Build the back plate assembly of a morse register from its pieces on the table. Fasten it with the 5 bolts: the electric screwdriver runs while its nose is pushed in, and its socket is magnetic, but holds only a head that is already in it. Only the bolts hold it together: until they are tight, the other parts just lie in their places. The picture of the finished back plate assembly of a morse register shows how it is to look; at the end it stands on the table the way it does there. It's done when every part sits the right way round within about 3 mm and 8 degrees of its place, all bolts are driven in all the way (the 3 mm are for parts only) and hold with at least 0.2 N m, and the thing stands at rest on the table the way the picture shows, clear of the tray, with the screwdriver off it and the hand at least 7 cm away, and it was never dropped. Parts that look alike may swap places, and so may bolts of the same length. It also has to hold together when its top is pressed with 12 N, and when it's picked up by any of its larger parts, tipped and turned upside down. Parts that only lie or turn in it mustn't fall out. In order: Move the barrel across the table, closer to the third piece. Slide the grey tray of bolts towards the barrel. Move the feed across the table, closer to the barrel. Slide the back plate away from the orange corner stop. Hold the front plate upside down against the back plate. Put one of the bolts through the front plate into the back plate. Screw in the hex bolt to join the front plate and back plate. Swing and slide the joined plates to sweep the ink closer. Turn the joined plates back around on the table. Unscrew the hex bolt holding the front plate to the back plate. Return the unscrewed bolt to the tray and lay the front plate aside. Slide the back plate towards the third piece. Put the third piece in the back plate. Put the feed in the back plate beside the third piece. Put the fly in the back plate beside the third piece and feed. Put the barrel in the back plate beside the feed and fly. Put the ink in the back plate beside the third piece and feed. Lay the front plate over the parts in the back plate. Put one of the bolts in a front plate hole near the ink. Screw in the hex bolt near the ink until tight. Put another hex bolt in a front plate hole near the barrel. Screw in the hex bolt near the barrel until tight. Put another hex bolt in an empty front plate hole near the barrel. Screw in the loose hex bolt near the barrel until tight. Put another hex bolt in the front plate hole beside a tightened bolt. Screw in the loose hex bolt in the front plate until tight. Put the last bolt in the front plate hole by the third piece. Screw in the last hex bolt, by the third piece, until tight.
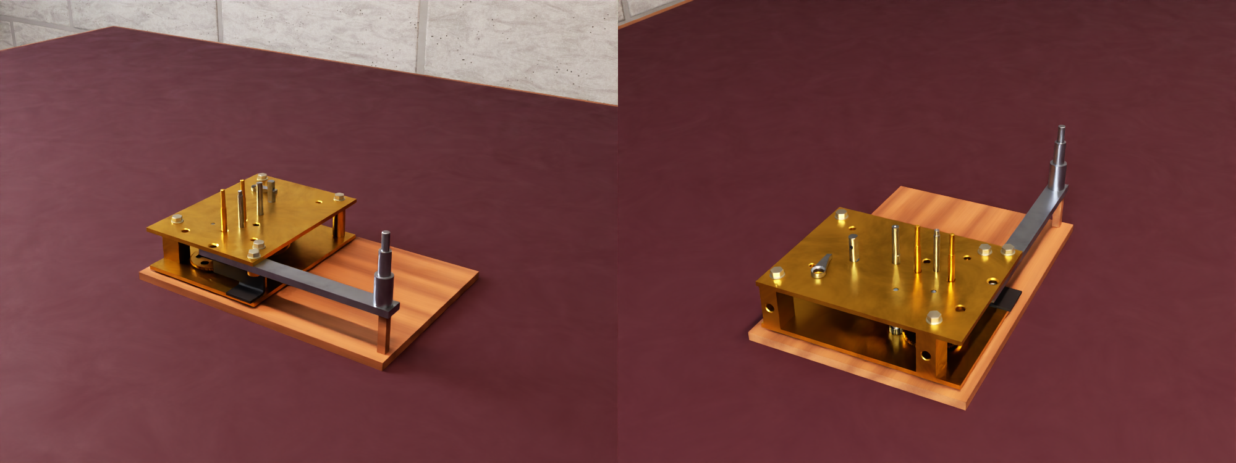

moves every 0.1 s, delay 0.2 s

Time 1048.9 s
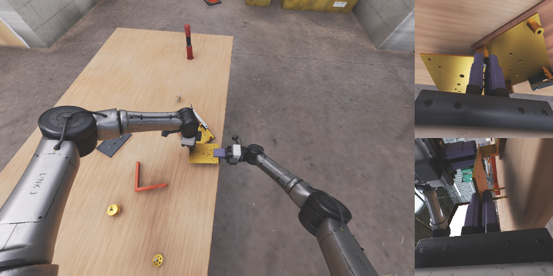C560 R505665327400500503500600501003e581626260 L479664336500600500505500600006e415581301 E508560

L500500500500441500500e500501500
L500500500500441500500
L500500500500441500500
L500500500500441500500e499502500
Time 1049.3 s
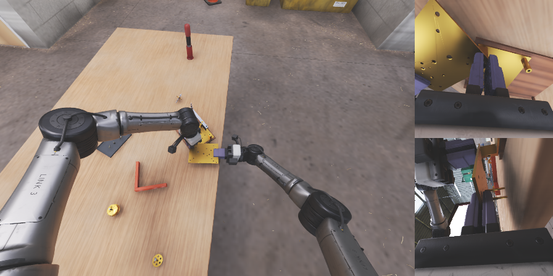C560 R505665327400500503500600501003e581626260 L480664336499600500426500568006e415582301 E508560

L500500500500441500500
L500500500500441500500
L500500500500441500500e500502499
L500500500500442500500
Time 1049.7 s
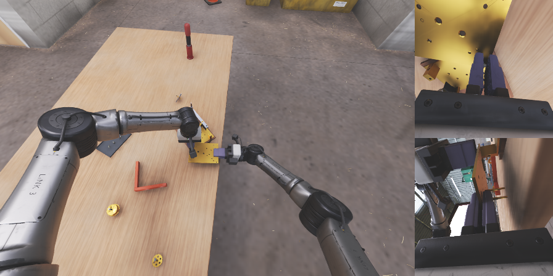C560 R505665327400500503500600501003e582626260 L480663337499600499401499487006e414582301 E508560

L501500500500442500500
L500500500500441500500e499502500
L500500500500454500514
L500500500500477500506
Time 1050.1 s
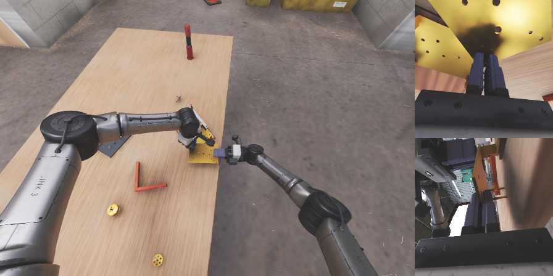C560 R505666327400500503500600501003e581626260 L480664337500600499446499416006e414585300 E508560

hold
hold
hold
hold
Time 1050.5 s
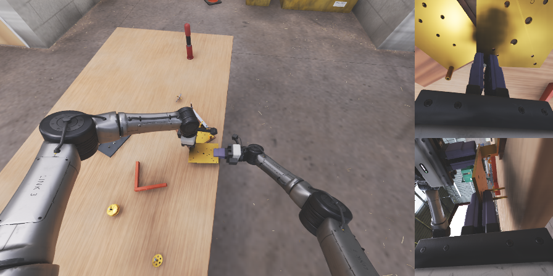C560 R505665327400500503500600501003e582626260 L479663337500600499485499401007e414584301 E508560

hold
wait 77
L500500500500515500500
L501500500500538500500
L501500499500554499500e501496501
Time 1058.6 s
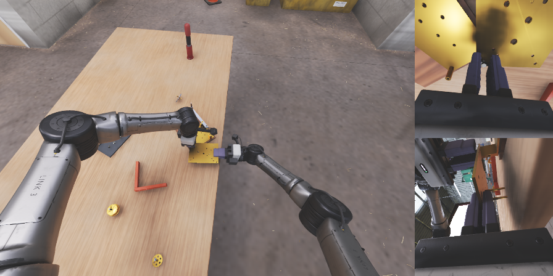C560 R505665327400500503500600501003e582626260 L479663337500600499482499402012e414584300 E508560

L500500499500558499500
L500500499500559499500
L499500499500559500500e501497501
L499500498500559500500
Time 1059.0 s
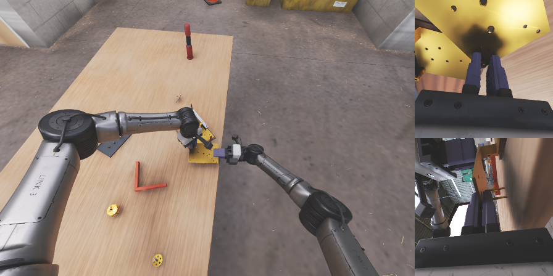C560 R505665327400500503500600501003e582626260 L480663337500600499419500442012e414583301 E508560

L498500499499559500500
L497500499499559501500e501496501
L497500500500559500500
L498500500500559500500e501495501
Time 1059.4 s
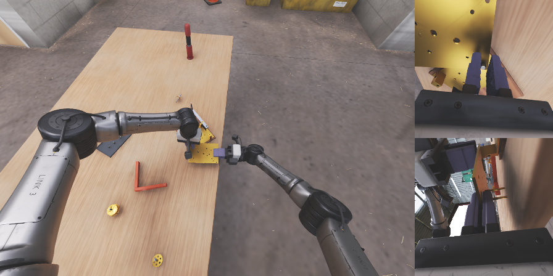C560 R505665327400500503500600501003e582626260 L479663336499600498403500525012e414583301 E508560

L497500501499559501500
L498500503500559501500
L498500504500559500500e501497501
L498500504500559501500
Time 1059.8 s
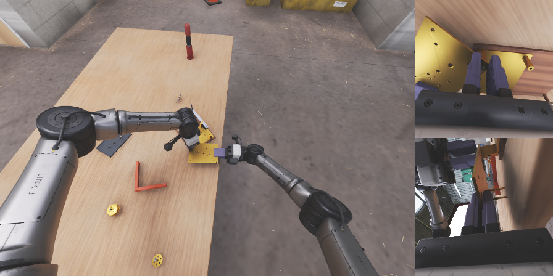C560 R505665327400500503500600501003e582626260 L478663336497600499457500590012e414581301 E508560

L499499505500559501500
L501499505500559500500e502497501
L502500505500559500500
L503500504501559500500e503497501
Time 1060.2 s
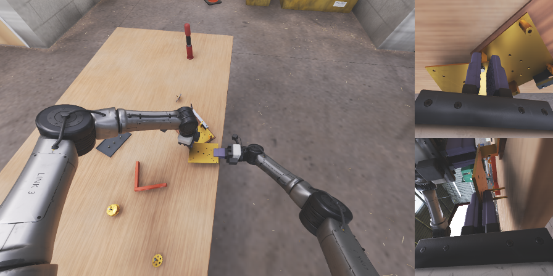C560 R505665327400500503500600501003e582626260 L477663337497600501542500591012e415580302 E508560

L503500503501558500500
L505500503501559500500
L506500503501559500500e504499501
L507500501501559500500
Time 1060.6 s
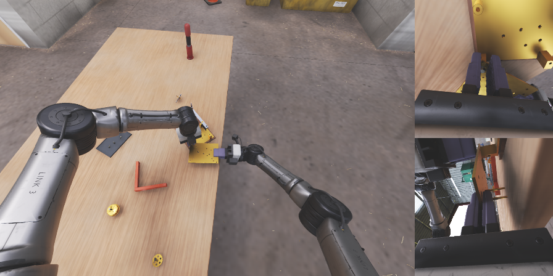C560 R505665327400500503500600501003e582626260 L478663340500600504596499527012e416579302 E508560

L507500500501559500500
L505500498500544500500
L502500499500520500500e502497501
hold
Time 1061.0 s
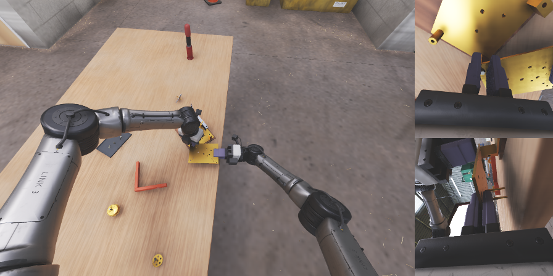C560 R505666327400500503500600501003e581626260 L481664340503600504583500445012e417580302 E508560

hold
hold
hold
hold
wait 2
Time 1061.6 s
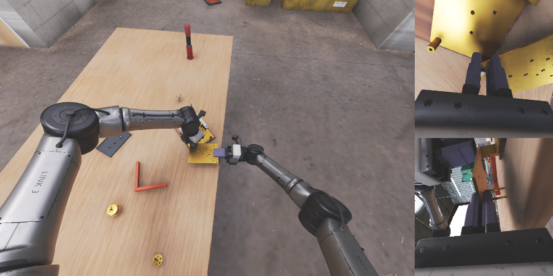C560 R505665327400500503500600501003e581626260 L481663340503600503578500438012e417579302 E508560

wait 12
L501499500
L502499500
L502499500
hold
hold
hold
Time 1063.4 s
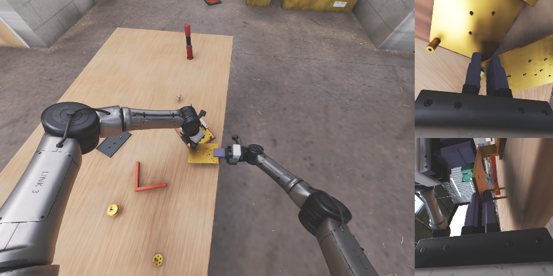C560 R505665327400500503500600501003e581626260 L482663340503600503578500438012e418579302 E508560

hold
hold
hold
hold
hold
L499500500
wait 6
L500500500500500500496
hold
L499500501500491500500
L497500502500469500500
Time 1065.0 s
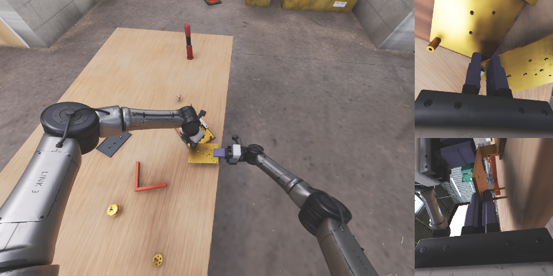C560 R505665327400500503500600501003e581626260 L481663340503600503578500438012e417579302 E508560

L494500503500450500500
L493501501500443500497e498499500
L493501500500441500500
L493500498500441500500
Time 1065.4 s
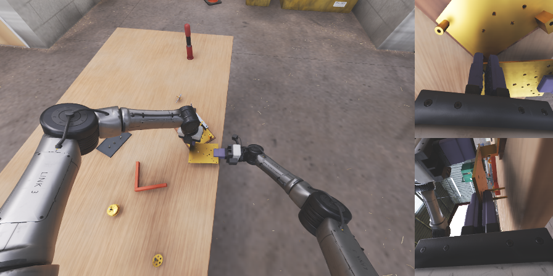C560 R505665327400500503500600501003e581626260 L480663341501600505599500484007e417579302 E508560

R500500500 L494500497500441500500e497500499
L495501495500441500500
L496501494500441500500e498500499
L498501493500441500500
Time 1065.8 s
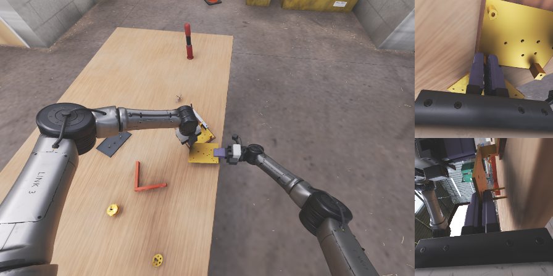C560 R505665327400500503500600501003e582626260 L476663340497600504576500565006e415579302 E508560

L499501492500441500500
L501500492500441499500e497502499
L502500492500441499500
L504500493500441500500
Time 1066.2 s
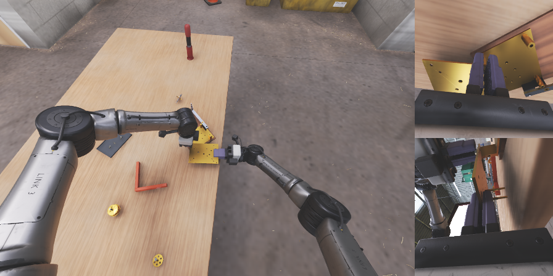C560 R505666327400500503500600501003e581627260 L475664336495600501499499600006e414581301 E508560

L505500494499441500500e500503500
L507500495500441499500
L507500496500441499500
L508500498500441499500e501503500
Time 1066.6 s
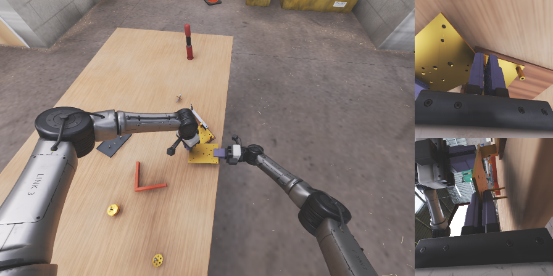C560 R505665327400500503500600501003e581626260 L477663333496600496422499563006e413581301 E508560

L508500500500441500500
L508500502500441500500
L508500503500441500500e502503500
L507500505500442500500
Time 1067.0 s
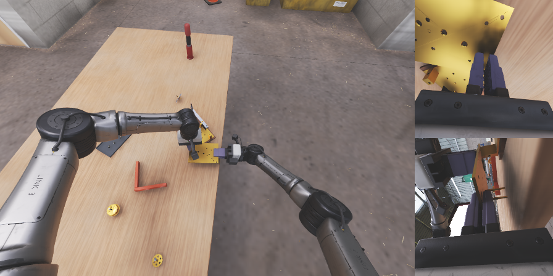C560 R505665327400500503500600501003e582626260 L481663333500600495402499481006e414582301 E508560

L506500506501441500500
L504500507501441499500e501502499
L503500506501450499500
L502500504500473500500
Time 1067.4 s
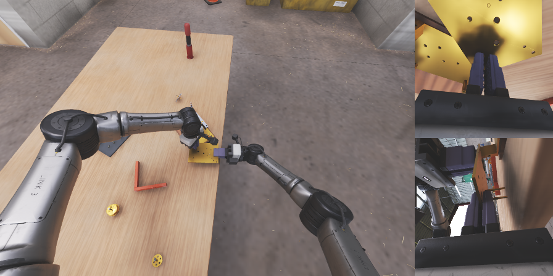C560 R505665327400500503500600501003e582626260 L483662335503600497452499412006e415584301 E508560

L501500501500492500500
hold
hold
hold
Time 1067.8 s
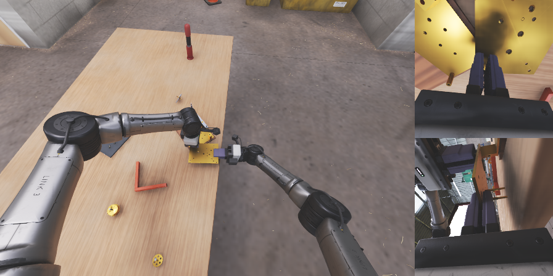C560 R505666327400500503500600501003e581626260 L483663337504600499485499401006e415585301 E508560

hold
hold
L500499500
hold
L500498500
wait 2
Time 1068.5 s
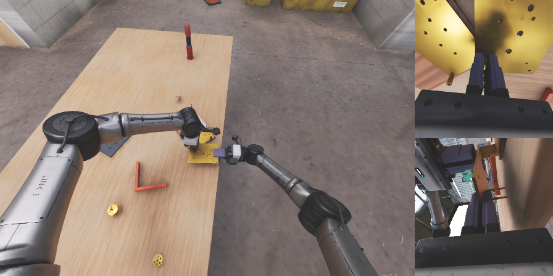C560 R505666327400500503500600501003e581626260 L483663337505600499484500401006e415585301 E508560

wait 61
L500499500
L500498500
L500496500
L500496500
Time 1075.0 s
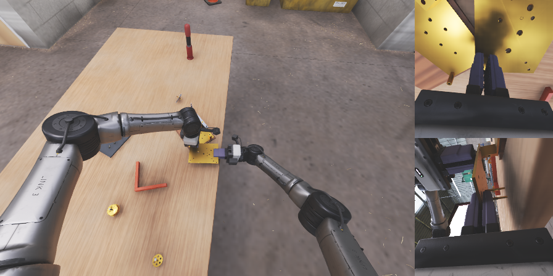C560 R505666327400500503500600501003e581626260 L483662337505600499484500401006e415585301 E508560

L500496500
L500496500
L500496500
hold
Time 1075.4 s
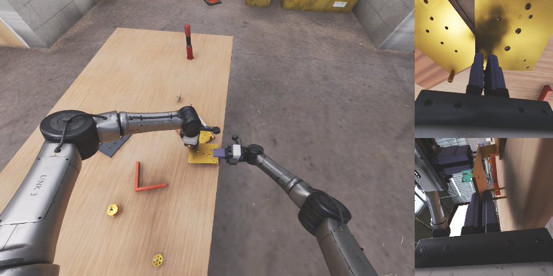C560 R505666327400500503500600501003e581626260 L483661337505600499484500401006e414584301 E508560

hold
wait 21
L500499500
L497493500500502500500
L494485500500505499500
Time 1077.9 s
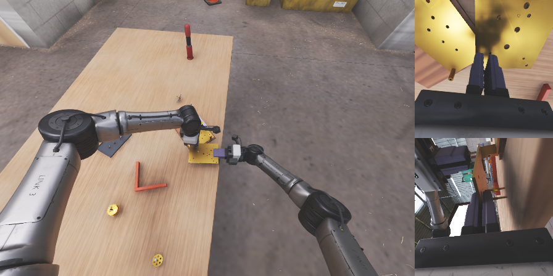C560 R505666327400500503500600501003e581626260 L483660337505600499484500401006e414583301 E508560

L488480500499512497500
L482479499498520496500e479487496
L476486499496528495500
L473495499495534494500
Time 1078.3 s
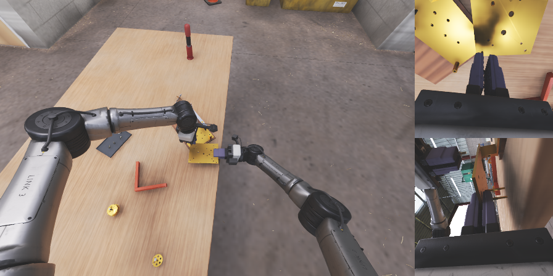C560 R505666327400500503500600501003e581626260 L480653337507600497472500404006e410581300 E508560

L471501498495536493500
L472500497494537493500
L471500497493538495500
L471499498493538496500e494500498
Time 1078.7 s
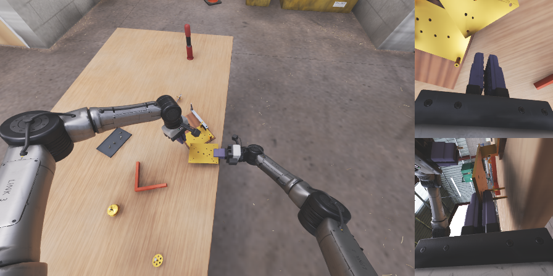C560 R505666327400500503500600501003e581626260 L468651335512598486429499429006e400580297 E508560

L469499498492538497500
L468498499492538498500
L468498498491538499500
L468499498491538500500
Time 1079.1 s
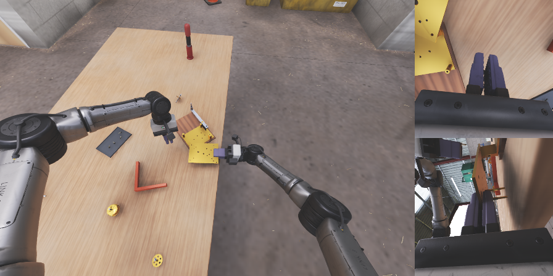C560 R505665327400500503500600501003e581626260 L456650334505595469403498478006e396580295 E508560

L467500498492538502500e502494502
L467499499492538503500
L467499500492538504500
L467499501493538505500
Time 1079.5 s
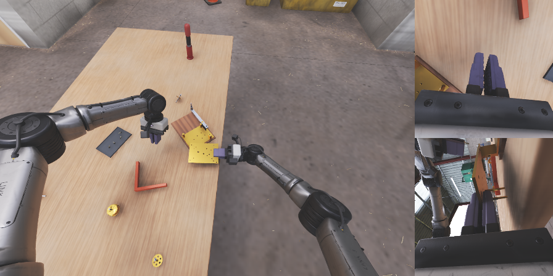C560 R505665327400500503500600501003e581626260 L441650333485590460406499533006e396579295 E508560

L467499501494538506500
L467499502495538507500e494489499
L467500503496538508500
L467499503496537508500
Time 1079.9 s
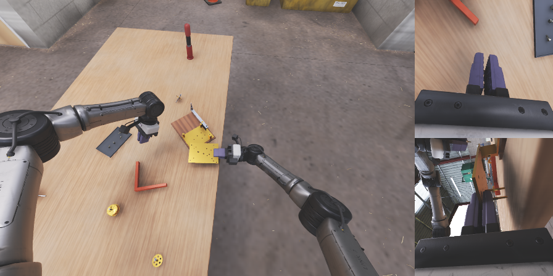C560 R505665327400500503500600501003e582626260 L427649333457584468438499579006e395577295 E508560

L468499503497537508500
L468499504499538509500e481486490
L468499504501538509500
L469499504501537508500e471495481
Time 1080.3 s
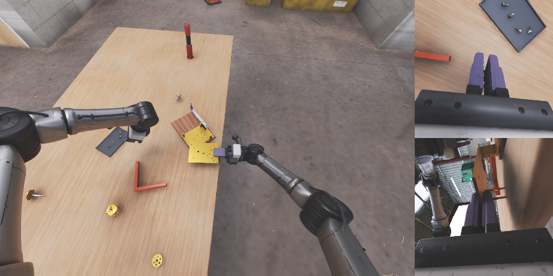C560 R505664327400500503500600501003e582626260 L412648334436577494490499599006e389572292 E508560

Re498497501 L471500504502537508500e464505473
L473499504503537508500e460510466
Re499498500 L473498504505537507500e458508460
L473499505506538506500e457509454
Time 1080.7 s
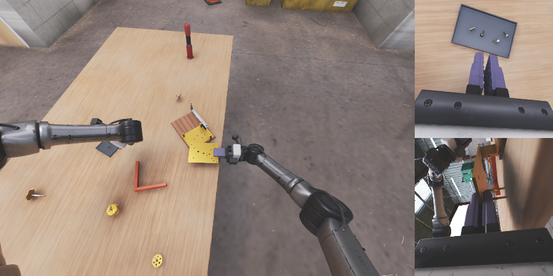C560 R505665327400500503500600501003e582627260 L399649336435568533544499590006e377570284 E508560

Re502502500 L474498505507538506500
L475498504508538505500e463504447
L476498505509538503500
L476500503509537502500
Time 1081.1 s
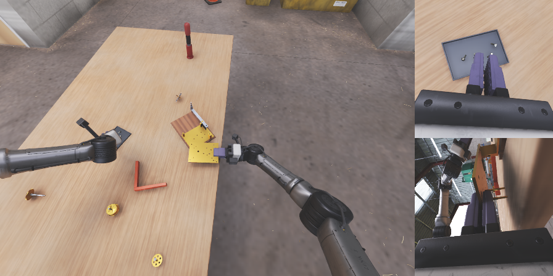C560 R505665327400500503500600501003e582627260 L388647338458559569585499553006e360572266 E508560

L478500502508533501500
L480504501506527501500
L481510500505521501500
L481520499503513500500
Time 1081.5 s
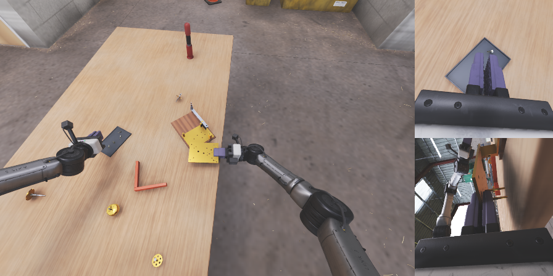C560 R505664327400500503500600501003e582626260 L379647340497548588600499504006e349573246 E508560

L483526499501507500500
L488523500
L493516500
L497507500
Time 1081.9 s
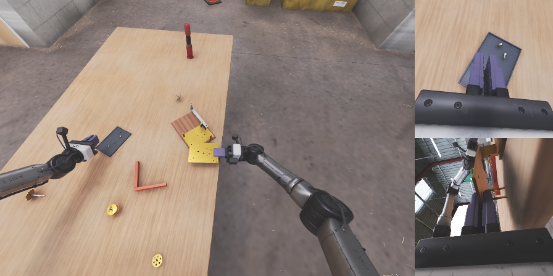C560 R505664327400500503500600501003e582626260 L372655340512545588599500487006e348576244 E508560

hold
hold
hold
hold
hold
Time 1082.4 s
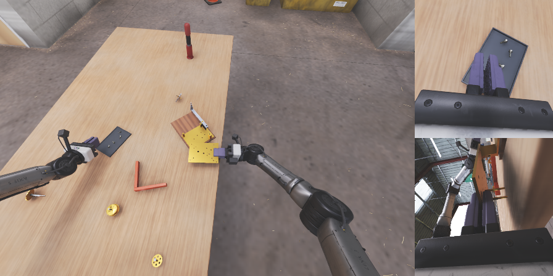C560 R505664327400500503500600501003e582626260 L370658340512545588599500487006e349578245 E508560

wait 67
L500503500
L500509500
L500513501
L499515502
L500514502
